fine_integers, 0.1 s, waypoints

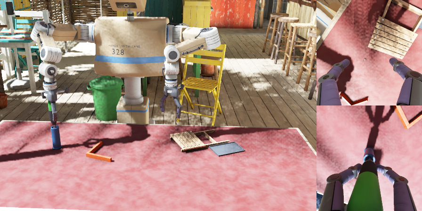R 471 -326 166, 0 0 -100, 87 50 0, 29, tips 0 -23 146, 0 22 146. L 344 234 151, 0 0 -100, 69 73 0, 92, tips 0 55 146, 0 -54 147. Base. Camera 1933 254 828, -93 -5 -37, -5 100 0
47055,-32556,16599,15732,27155,-21,2865,0,-2344,14555,0,2181,14618,34409,23435,15141,-11598,-29192,15,9220,0,5478,14584,0,-5402,14679,0,0,0

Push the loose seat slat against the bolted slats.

46941,-32517,18977,15653,27232,-99,1364,0,395,13330,0,-1698,12612,34361,23498,15159,-11545,-29201,-45,9239,0,5492,14564,0,-5428,14641,-3,2,0
